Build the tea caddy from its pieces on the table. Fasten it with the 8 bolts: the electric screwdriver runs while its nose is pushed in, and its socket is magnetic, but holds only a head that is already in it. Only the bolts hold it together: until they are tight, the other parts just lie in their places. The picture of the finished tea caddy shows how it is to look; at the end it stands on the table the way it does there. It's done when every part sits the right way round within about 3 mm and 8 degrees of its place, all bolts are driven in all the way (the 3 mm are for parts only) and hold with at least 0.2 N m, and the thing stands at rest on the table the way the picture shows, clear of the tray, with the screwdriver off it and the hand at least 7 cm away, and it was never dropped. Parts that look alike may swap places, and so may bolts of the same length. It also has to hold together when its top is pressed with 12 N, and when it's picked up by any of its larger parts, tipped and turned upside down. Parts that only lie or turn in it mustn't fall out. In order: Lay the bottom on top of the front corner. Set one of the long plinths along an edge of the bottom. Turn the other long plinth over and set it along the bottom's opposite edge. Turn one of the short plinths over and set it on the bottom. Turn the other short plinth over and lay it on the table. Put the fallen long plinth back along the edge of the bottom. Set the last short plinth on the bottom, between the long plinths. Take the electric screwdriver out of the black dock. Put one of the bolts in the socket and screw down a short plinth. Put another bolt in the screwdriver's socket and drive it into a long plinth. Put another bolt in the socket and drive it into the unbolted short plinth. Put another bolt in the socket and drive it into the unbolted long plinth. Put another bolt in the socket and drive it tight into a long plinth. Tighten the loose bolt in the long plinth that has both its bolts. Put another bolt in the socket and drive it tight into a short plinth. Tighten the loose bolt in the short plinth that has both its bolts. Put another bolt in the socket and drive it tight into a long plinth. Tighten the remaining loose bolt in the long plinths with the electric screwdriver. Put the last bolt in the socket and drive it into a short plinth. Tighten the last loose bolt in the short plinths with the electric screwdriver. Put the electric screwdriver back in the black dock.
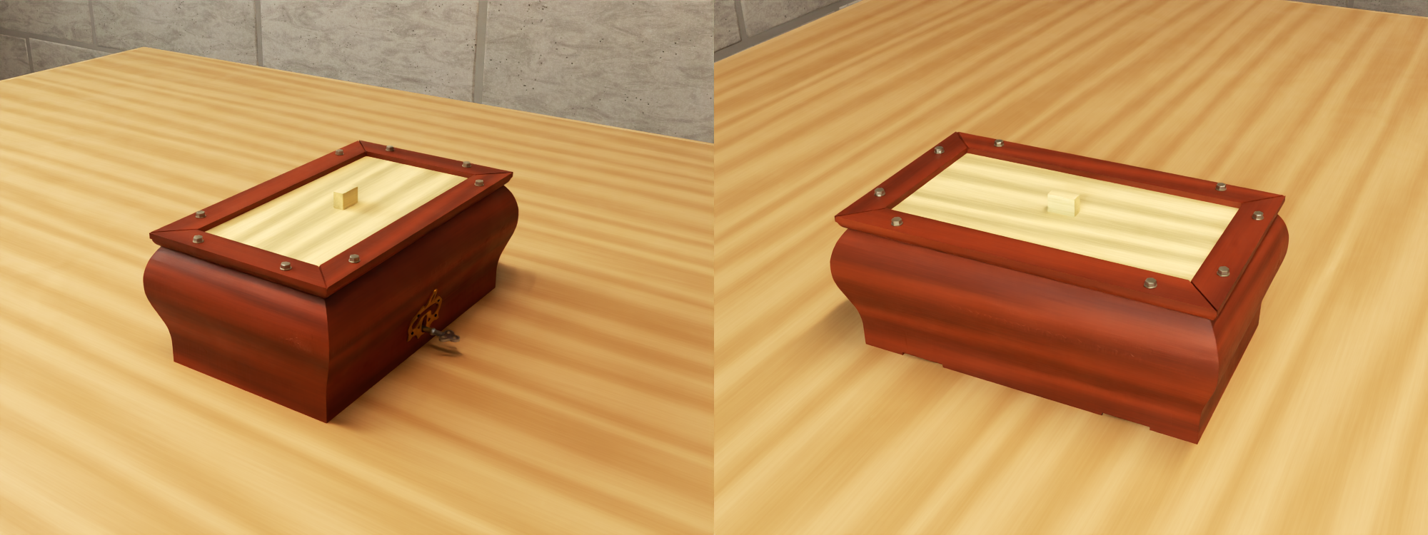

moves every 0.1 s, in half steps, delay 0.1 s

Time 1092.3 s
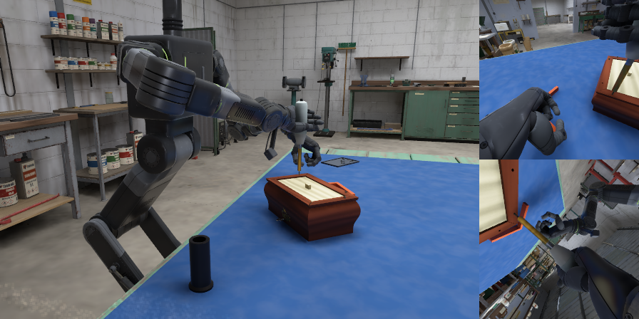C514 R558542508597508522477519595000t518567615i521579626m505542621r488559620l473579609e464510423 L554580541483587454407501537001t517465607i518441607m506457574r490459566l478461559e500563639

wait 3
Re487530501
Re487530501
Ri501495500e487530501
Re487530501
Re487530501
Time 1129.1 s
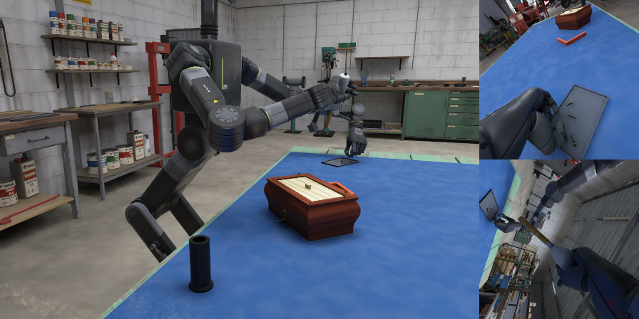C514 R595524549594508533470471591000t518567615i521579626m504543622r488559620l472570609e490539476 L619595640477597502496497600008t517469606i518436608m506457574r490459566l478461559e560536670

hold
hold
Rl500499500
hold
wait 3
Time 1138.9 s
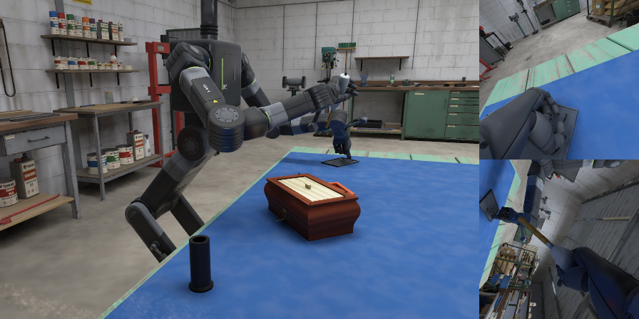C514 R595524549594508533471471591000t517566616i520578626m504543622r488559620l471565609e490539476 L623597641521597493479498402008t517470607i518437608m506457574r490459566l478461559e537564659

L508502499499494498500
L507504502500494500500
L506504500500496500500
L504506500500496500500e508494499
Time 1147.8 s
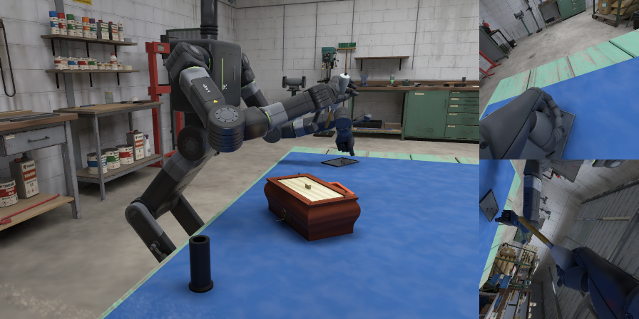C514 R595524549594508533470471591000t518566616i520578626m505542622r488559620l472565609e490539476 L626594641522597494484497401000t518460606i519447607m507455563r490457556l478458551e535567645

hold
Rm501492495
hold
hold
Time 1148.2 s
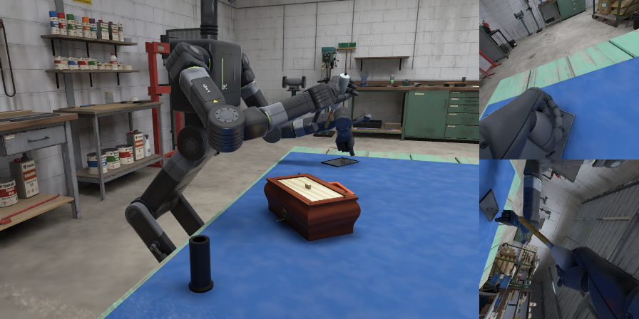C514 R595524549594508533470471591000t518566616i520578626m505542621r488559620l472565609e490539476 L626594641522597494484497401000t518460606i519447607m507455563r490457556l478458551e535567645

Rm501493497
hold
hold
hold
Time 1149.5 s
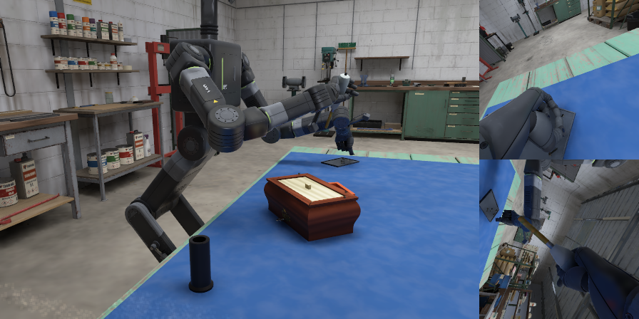C514 R595524549594508533470471591000t518566616i520578626m505542622r488559620l472565609e490539476 L624592638522597493475499403000t518460606i519447607m507455563r490457556l478458551e533568647

Rm501491495 L466472468502536499500
L468470467501538497500
Rm501492496 L471470468500538496500
Rm501494497 L469472469498536494500e474506533
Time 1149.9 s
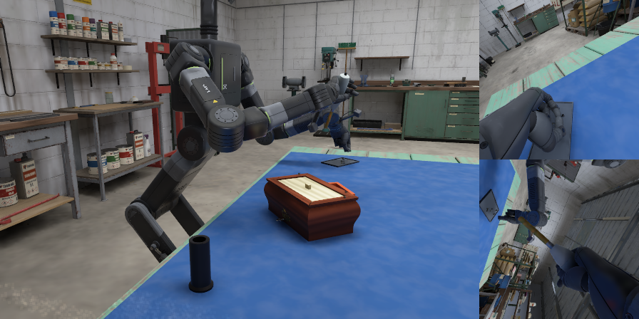C514 R595524549594508533470471591000t518566616i520578626m505542621r488559620l472565609e490539476 L617587631521597489451500413000t518459606i519447607m507455563r490457556l478458551e527571652

L470474471493534492500
L468476474489532487500
Rm501492496 L468478474485530484500t501483489
L468480472485530484500i504516487
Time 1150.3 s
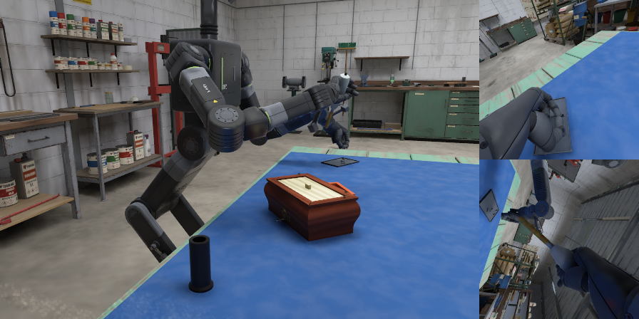C514 R595524549594508533470471591000t518566616i520578626m504542622r488559620l472565609e490539476 L611582625525594477433500426000t518459606i519447607m507455563r490457556l478458551e519573659

Rm501493496 L470482471484530485500
Rm501493496 L470484473483530483500
R501500508 L473484474479526484500
R505506519 L473486474477524485500
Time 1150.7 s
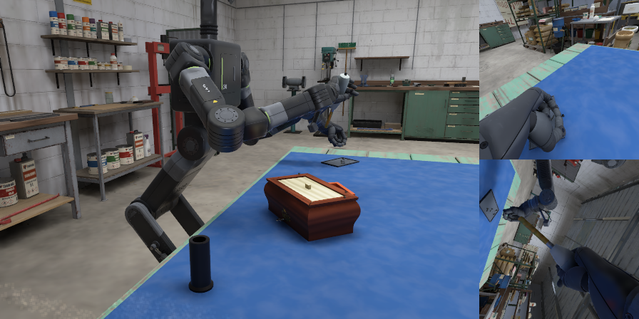C514 R595524549594508533470471591000t518566616i520578626m504542622r488559620l472565609e490539476 L605579619529587461419500442000t518459606i519447608m507455563r490457556l478458551e510573665

R511514539 L473488474473522485500
R516518554m501493496 L472490477473522485500
R519522566 L472492477473522485500e454488543
R518524568t501519487m501493497 L472492477473522485500
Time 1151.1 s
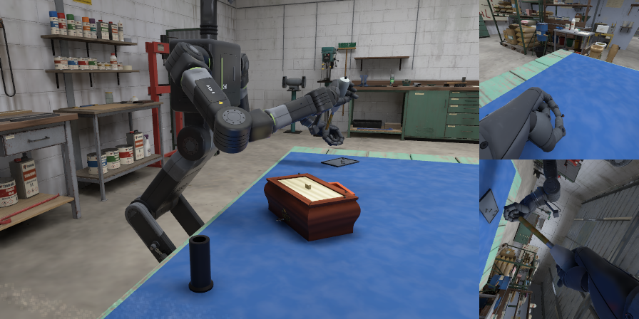C514 R598528559594508533470471591000t518566616i520578626m505542621r488559620l472565609e496541481 L599576613529575441411500455000t518459606i519447608m507455563r490457556l478458551e501572672

R519526572502500499500m501494497 L471492475471520485500
R522528569 L471490475469518486500
R522526564 L470494471467516487500
R524522557m501492496 L467496470466514489500
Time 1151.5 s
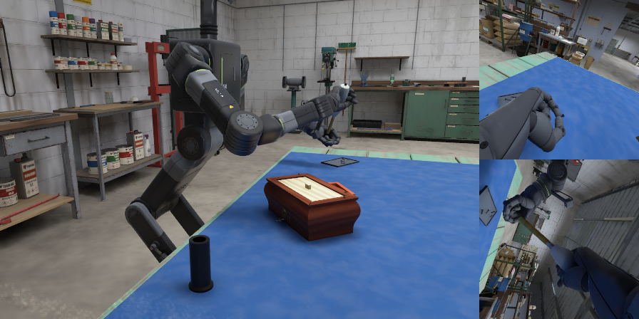C514 R603534574594507533470470591000t518566615i520578626m504542622r488559620l472565609e503546491 L593574608527558423406501467000t518459606i519447608m507455563r490457556l478458551e493570678

R518516542 L468498467466514489500
R511512528m501493496 L472494466468514489500
R504504511m501493497 L479486467476510492500
R500500504 L488474468483508494500
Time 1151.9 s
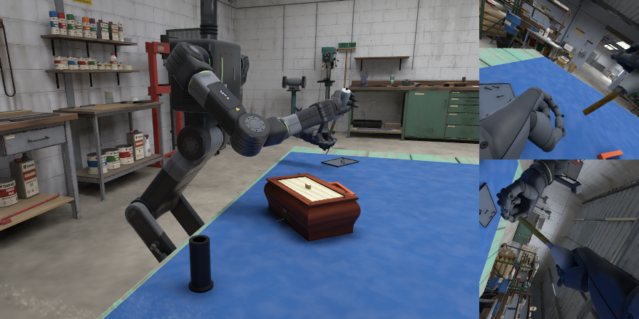C514 R606537581594507533470471591000t518566615i520578626m505542622r488559620l472565609e506547497 L587573602523539411403501476000t518459606i519447608m507455563r490457556l478458551e489568682

L494470474490504497500
Rm501492495 L501474485
L502484493
hold
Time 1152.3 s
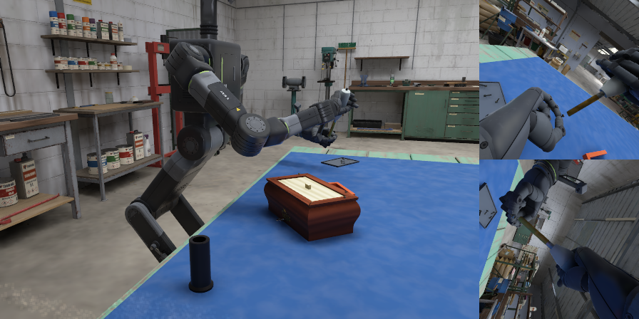C514 R606537581594507533470470591000t518566615i520578626m505542622r488559620l472565609e506547497 L587568599522534409403501477000t518459606i519447608m507455563r490457556l478458551e490569680

Rm501494497
hold
Rm501493497
Rm502491495
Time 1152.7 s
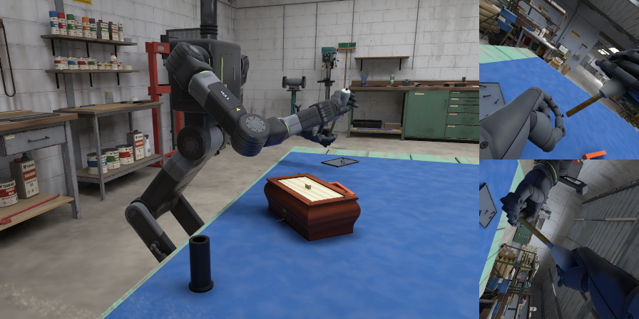C514 R606537581594507533470470591000t518566615i520578626m504542622r488559620l472565609e506547497 L587568599522534409403501477000t518459606i519447608m507455563r490457556l478458551e490569680

hold
Rm501493496
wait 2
Rm501494497
hold
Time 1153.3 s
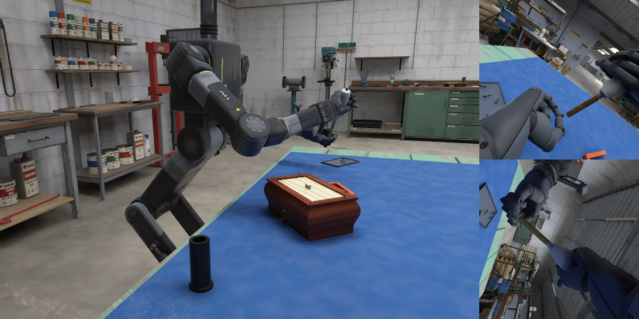C514 R606537581594507533470470591000t518566615i520578626m505542622r488559620l472565609e506547497 L587568599522534409403501477000t518459606i519447608m507455563r490457556l478458551e490569680

Rm501493497
Rm502491495 Lt501484490
hold
Rm501493496
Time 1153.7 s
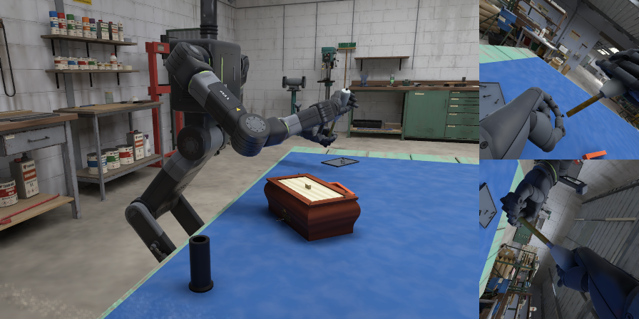C514 R606537581594507533470470591000t518566615i520578626m504542622r488559620l472565609e506547497 L587568599522534409403501477000t518459606i519447608m507455563r490457556l478458551e490569680

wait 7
Rm500494497
hold
Li504517486
hold
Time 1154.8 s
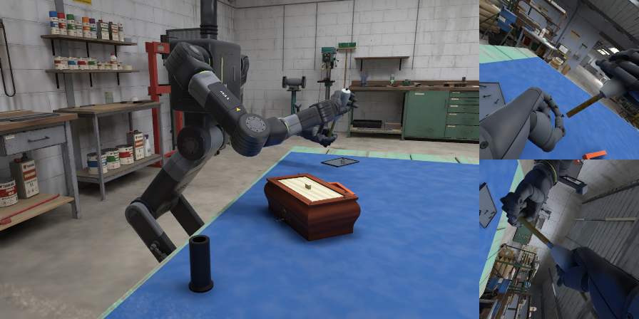C514 R606537581594507533470470591000t519567615i520578626m505543622r488559620l472565609e506547497 L587568599522534409403501477000t518459606i519447608m507455563r490457556l478458551e490569680

hold
Rl501500500
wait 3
Rm500493497
hold
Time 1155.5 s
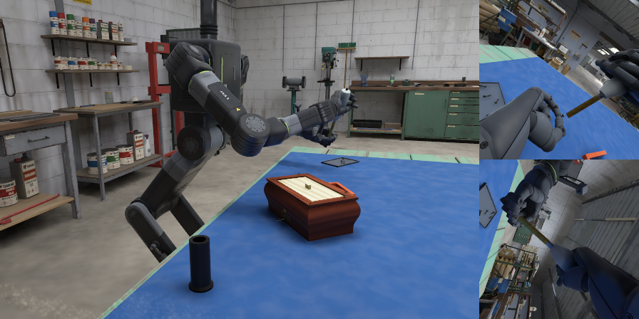C514 R606537581594507533470470591000t519567615i520578626m505543622r488559620l473565609e506547497 L587568599522534409403501477000t518459606i519447608m507455563r490457556l478458551e490569680

Rm500492496
Rt500518488m501490494
Rm501491494
Rm501493496
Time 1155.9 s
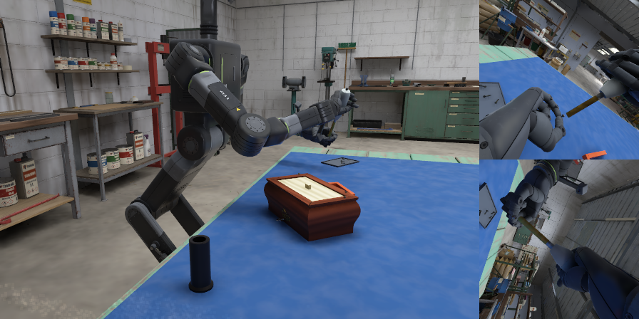C514 R606537581594507533470470591000t518566615i520578626m505542622r488559620l472565609e506547497 L587568599522534409403501477000t518459606i519447608m507455563r490457556l478458551e490569680

hold
Rl499500500
Rt501519487m501492496
hold
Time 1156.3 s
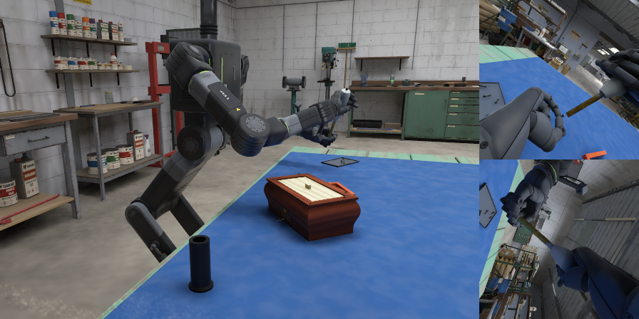C514 R606537581594507533470470591000t517566616i520578626m504542622r488559620l472565609e506547497 L587568599522534409403501477000t518459606i519447608m507455563r490457556l478458551e490569680

Rm501493496l500499500
Rm501493497 L494494500
L487490501
L489490500
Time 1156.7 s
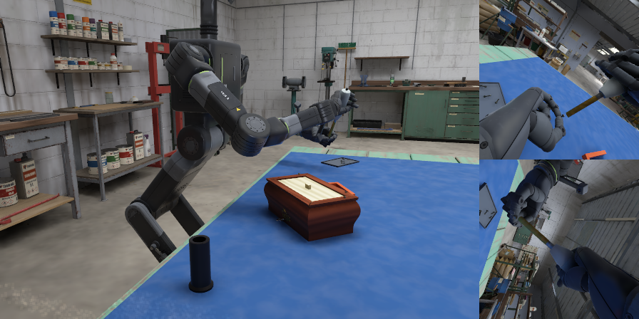C514 R606537581594507533470470591000t517566615i520578626m504543623r488559620l471565609e506547497 L586568599522535409403501477000t518459606i519447608m507455563r490457556l478458551e489568681

Rm501492495 L493490498
L499492496
Rm501493496 L500492496
hold
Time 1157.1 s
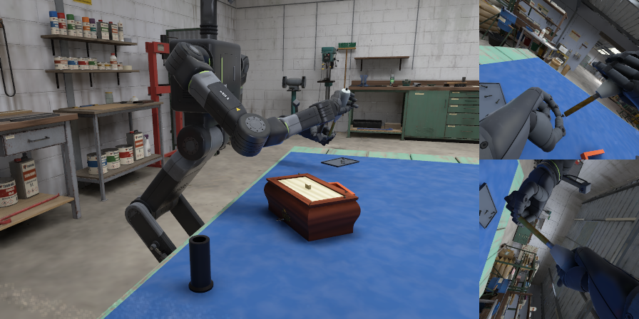C514 R606537581594507533470470591000t518566615i520578626m505542622r488559620l471565609e506547497 L586566599522534409403501477000t518459606i519447608m507455563r490457556l478458551e489569680

hold
R499498498l501500500 L499496498
hold
Rl501499500 L499496496
R499498498500502500500
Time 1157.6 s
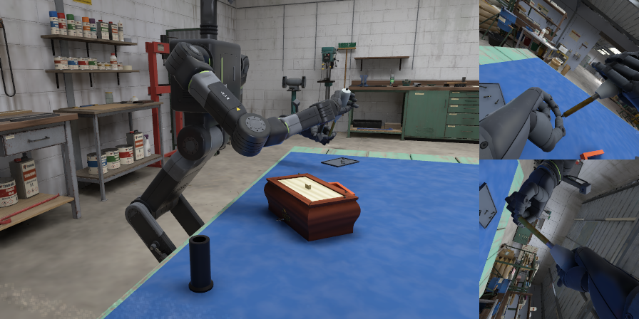C514 R606537581594507533470470591000t518566615i520578626m505542622r488559620l472565609e506547497 L586566598522535409403501477000t518459606i519447608m507455563r490457556l478458551e489569680

L500498496
L502498495
L500500496
hold
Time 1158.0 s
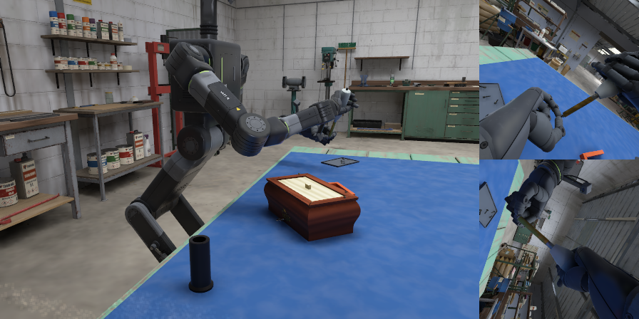C514 R606537581594507533471471591000t518566615i520578626m505542622r488559620l472565609e506547497 L586566598522534409403501477000t517459606i519447608m507455563r490457556l478458551e489569679

L497498499
L496496500
L496494501
hold
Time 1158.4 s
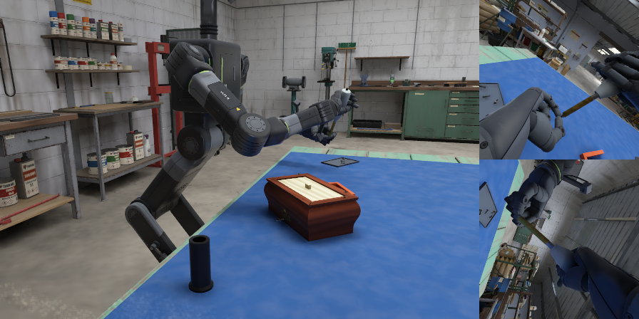C514 R606537581594507533471470591000t518566615i520578626m505542622r488559620l472565609e506547497 L586566598522534409403501477000t517459606i519447608m507455563r490457556l478458551e489569680

Rt501519488l499500500 L500496500
L500498500
L502498499
Rt502521486i501495500 L501498497
